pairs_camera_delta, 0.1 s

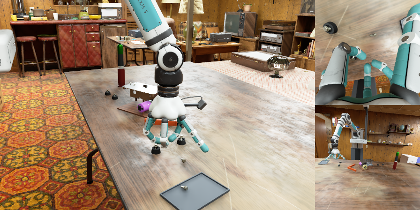R 26 112 801, -2 95 33, -72 21 -66, 21, tips 0 -18 133, 111 -37 130, 11 15 133, -11 15 133, -113 -37 129. Base. Camera 437, 0 -94 -35

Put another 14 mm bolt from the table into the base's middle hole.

position x=+3 y=+11 z=-5 rotation rx=+1.0 ry=+9.2 rz=+2.4 grip=-1 thumb thumb_x=+0 thumb_y=+1 thumb_z=+0 index index_x=+2 index_y=+0 index_z=-2 middle middle_x=+0 middle_y=-1 middle_z=+0 ring ring_x=+0 ring_y=+0 ring_z=+0 little little_x=+0 little_y=+0 little_z=+0 | base forward=+0 left=+0 turn_left=+0.0
